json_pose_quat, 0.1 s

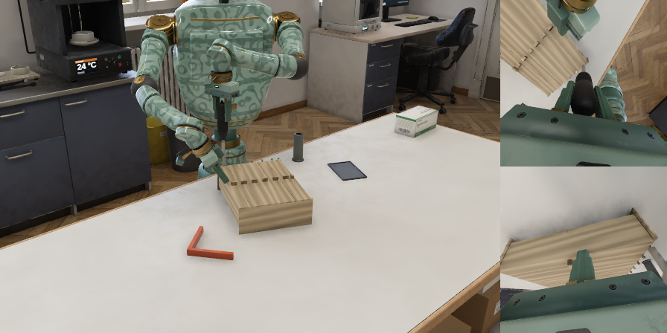R 568 -75 101, -4 51 -86, -100 -9 0, 0. L 444 -62 271, 0 0 -100, -75 -66 0, 35. Base. Camera 2092 -255 834, -90 16 -41, 17 99 0
{"right": {"position": [0.568, -0.075, 0.101], "rotation": [0.179, -0.713, 0.650, 0.193], "gripper": 0.000}, "left": {"position": [0.444, -0.062, 0.271], "rotation": [0.001, 0.911, -0.411, 0.000], "gripper": 0.035}, "base": [0.000, 0.000, 0.000]}

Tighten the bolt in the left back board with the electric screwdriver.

{"right": {"position": [0.567, -0.074, 0.096], "rotation": [0.177, -0.714, 0.650, 0.192]}, "left": {"rotation": [0.000, 0.911, -0.411, -0.001], "gripper": 0.000}}
